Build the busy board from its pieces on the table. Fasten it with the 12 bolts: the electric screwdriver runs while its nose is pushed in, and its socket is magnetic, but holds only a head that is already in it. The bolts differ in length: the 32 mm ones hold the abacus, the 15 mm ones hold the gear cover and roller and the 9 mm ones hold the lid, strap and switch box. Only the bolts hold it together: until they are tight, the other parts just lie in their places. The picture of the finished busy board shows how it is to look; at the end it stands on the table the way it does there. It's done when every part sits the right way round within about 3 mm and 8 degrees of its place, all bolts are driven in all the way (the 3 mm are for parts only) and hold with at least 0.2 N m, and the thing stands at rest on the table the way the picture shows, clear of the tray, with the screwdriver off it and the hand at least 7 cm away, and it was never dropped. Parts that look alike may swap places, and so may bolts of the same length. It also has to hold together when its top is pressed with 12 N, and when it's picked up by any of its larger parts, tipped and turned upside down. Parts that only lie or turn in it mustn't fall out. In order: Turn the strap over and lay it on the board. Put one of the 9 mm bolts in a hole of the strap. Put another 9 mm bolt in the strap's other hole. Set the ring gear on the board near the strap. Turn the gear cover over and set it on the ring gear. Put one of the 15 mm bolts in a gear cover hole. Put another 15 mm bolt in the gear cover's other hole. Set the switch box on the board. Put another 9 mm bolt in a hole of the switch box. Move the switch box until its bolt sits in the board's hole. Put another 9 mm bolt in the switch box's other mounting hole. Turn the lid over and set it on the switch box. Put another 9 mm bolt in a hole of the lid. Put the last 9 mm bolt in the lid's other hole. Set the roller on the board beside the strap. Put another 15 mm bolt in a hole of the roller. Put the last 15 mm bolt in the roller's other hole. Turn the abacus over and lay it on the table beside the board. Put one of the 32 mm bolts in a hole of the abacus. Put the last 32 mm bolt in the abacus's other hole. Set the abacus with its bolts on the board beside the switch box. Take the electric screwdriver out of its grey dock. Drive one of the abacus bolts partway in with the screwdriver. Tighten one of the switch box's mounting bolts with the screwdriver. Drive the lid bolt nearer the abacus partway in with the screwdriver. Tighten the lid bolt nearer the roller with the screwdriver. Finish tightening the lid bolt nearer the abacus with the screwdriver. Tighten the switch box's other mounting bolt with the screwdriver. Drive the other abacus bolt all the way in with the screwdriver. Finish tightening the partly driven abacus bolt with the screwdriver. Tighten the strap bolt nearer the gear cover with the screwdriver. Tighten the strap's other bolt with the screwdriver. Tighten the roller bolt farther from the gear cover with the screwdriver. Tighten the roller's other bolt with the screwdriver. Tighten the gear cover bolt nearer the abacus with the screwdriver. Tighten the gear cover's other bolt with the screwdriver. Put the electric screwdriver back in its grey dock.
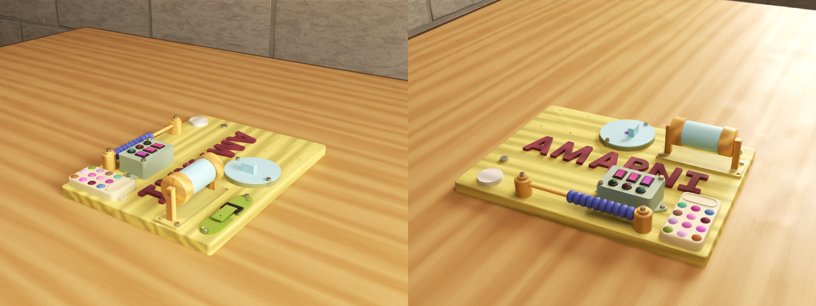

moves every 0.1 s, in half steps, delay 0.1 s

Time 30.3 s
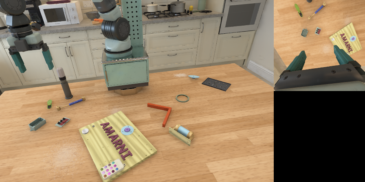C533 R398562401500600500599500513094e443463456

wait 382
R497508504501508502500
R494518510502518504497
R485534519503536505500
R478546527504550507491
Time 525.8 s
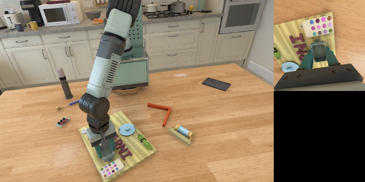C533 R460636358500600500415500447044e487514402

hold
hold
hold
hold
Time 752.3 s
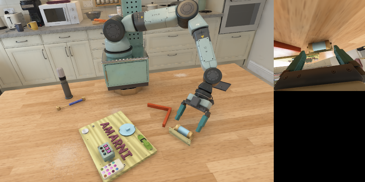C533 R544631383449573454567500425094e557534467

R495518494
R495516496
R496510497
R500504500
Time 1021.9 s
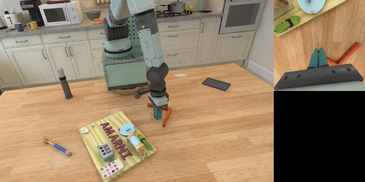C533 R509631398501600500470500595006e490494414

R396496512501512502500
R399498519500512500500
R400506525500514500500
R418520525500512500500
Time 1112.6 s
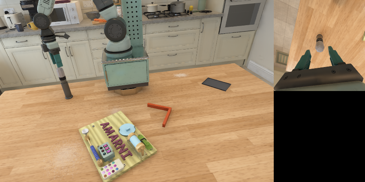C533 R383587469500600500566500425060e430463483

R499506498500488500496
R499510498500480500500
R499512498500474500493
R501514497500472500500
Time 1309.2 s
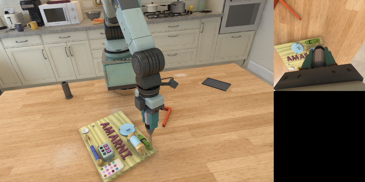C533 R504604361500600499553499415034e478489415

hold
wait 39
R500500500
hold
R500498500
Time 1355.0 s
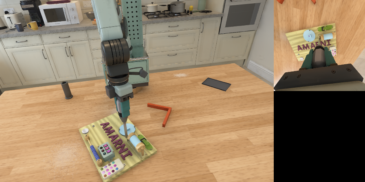C533 R480599372499600499553499415034e465479424

R506510499
R504510500
R503510501
R500510500
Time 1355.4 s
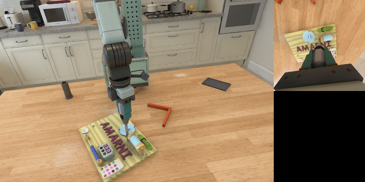C533 R481601372499600499553499415034e466480423

R500508500
R500504500
R500504500
hold
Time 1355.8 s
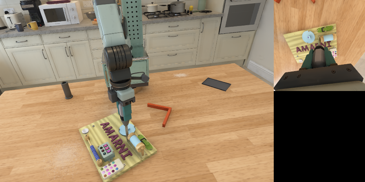C533 R481603372499600499553500415034e466481422

R500504500
R500506500
R500510500
R497510499
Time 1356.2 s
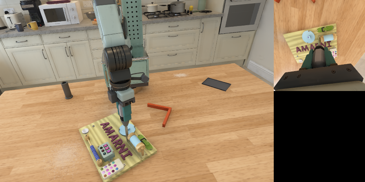C533 R481603372499600499553500415034e466481421

hold
R498508501
hold
hold
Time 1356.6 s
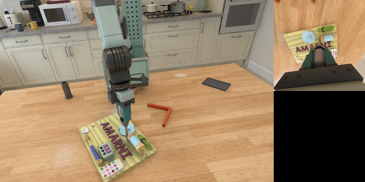C533 R480604372499600499553500415034e466481421

hold
hold
hold
hold
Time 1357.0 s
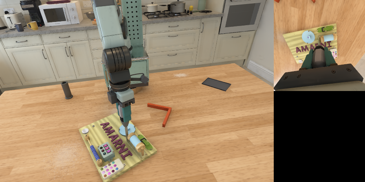C533 R480604372499600499553500415034e466481421

R501508502
hold
hold
hold
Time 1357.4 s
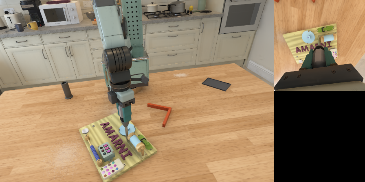C533 R481604372499600499553500415034e466481421

hold
R500508500
R502508499
hold
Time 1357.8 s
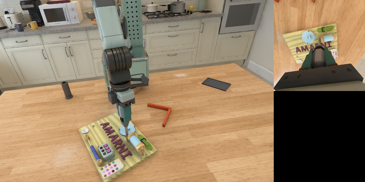C533 R481604372499600499553500415034e466482421

hold
R500506500
hold
hold
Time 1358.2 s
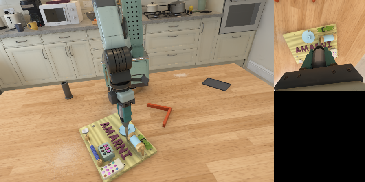C533 R481604372499600499553500415034e466482421

hold
hold
R501508502
hold
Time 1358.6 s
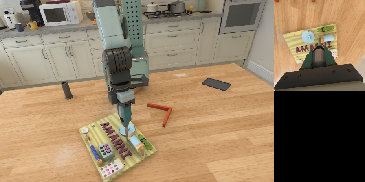C533 R481604372499600499553500415034e466482421

hold
hold
hold
R498508501
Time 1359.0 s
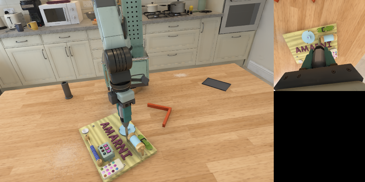C533 R481604372499600499553500415034e466482421

hold
hold
hold
hold
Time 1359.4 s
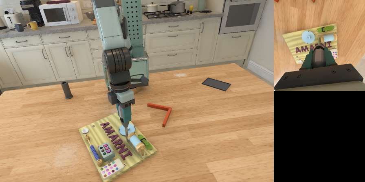C533 R481605372499600499553500415034e466482421

R500508500
hold
hold
hold
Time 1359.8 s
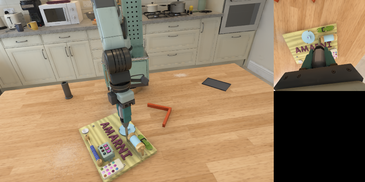C533 R481605372499600499553500415034e466482421

hold
R500508500
hold
hold
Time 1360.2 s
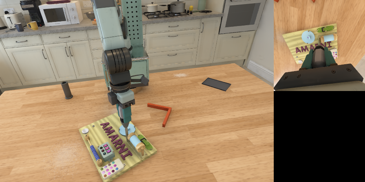C533 R481605372499600499553500415034e466482420

R500508500
hold
hold
hold
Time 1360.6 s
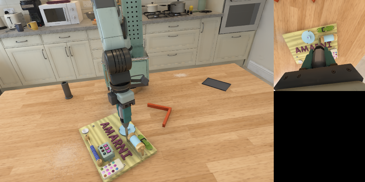C533 R481605372499600500553500415034e466482420

hold
hold
hold
hold
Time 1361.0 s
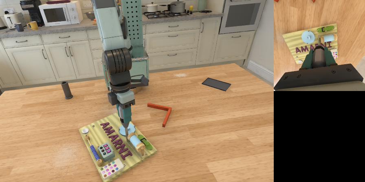C533 R481605372499600500553500415034e466482420

hold
hold
hold
hold
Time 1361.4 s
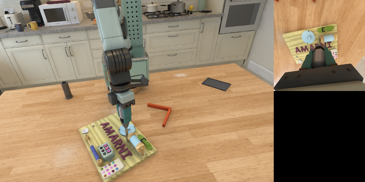C533 R481605372499600499554500416034e466482420

hold
hold
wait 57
R501504502
R501498502
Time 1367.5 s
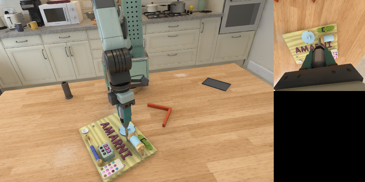C533 R481605372499600499553500415034e466482420

R501494502
R500496500
hold
hold
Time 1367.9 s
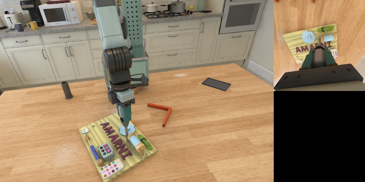C533 R481604372499600499553500415034e466482421

hold
hold
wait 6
R500486500500496500500
R500460500500492500500
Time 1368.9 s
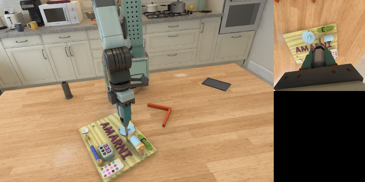C533 R481604372499600499553500415034e466481421

R500448500500490500500
R498466501
hold
R500498500
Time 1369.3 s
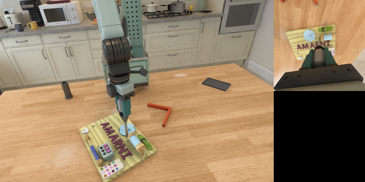C533 R480597372499600499558500418034e465478425

hold
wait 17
R497498506
R488498515
R476496528500502500500
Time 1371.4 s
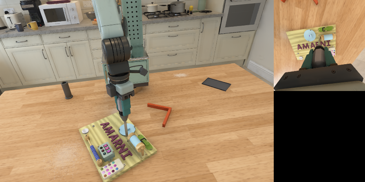C533 R479597373499600499558500418034e465477426

R467494540500504500500e479480525
R461492550500506500500
R462490552500506500500
R469494541
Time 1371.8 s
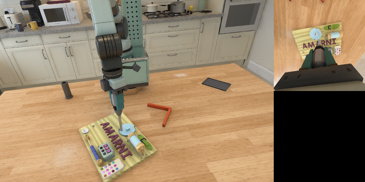C533 R472596383499600499555499416034e461472432

R481500528503502501500
R490502516503502501500
R497500506500502500500
hold
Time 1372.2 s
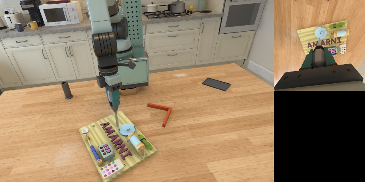C533 R470596387499600500553500415034e460471434

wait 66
R500500500
R502504499
R503508501
R503510501
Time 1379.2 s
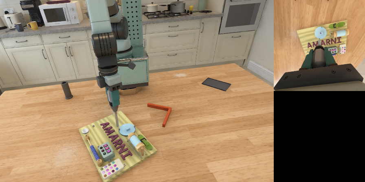C533 R470597387499600499553500415034e460472433

R504510503
R505510502
R503510501
R500510500
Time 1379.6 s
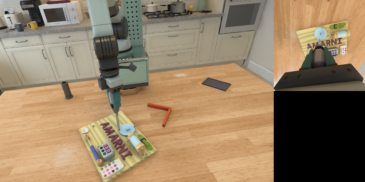C533 R471599387499600499553500415034e461473431

R499510498
R500508500
R498504501
R499504503
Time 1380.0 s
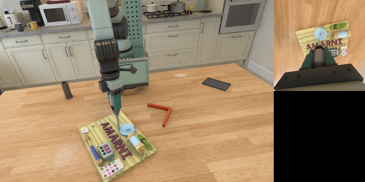C533 R471601387499600499553500415034e461474430

R499506503
R499508503
R498510501
R498512501
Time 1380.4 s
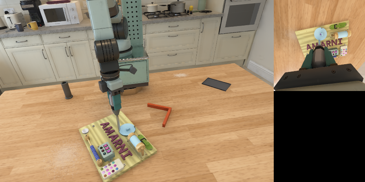C533 R470602387499600499553499415034e461474430

R500512500
hold
hold
R500508500
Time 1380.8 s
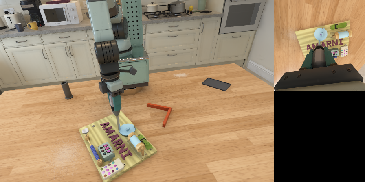C533 R470603387499600500553500415034e461475429

hold
hold
R500506500
hold
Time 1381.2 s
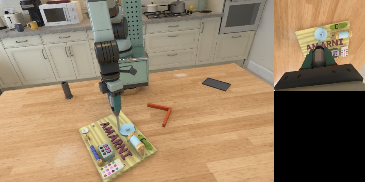C533 R470603387499600500553500415034e461475429

hold
R501506502
hold
hold
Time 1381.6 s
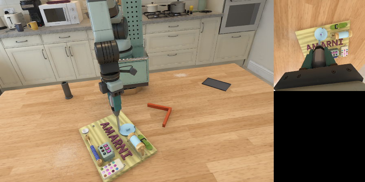C533 R471603387499600499553500415034e461475429

hold
R498506501
hold
hold
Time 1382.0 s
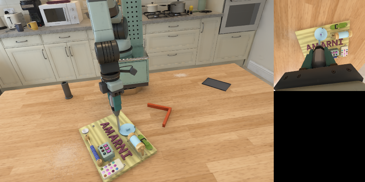C533 R470603387499600499553500415034e461475429

hold
hold
hold
R500506500
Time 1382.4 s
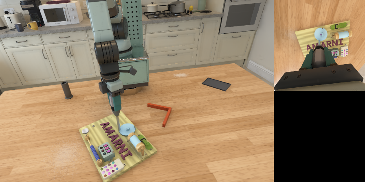C533 R470603387499600499553500415034e461475429

hold
hold
R500506500
hold
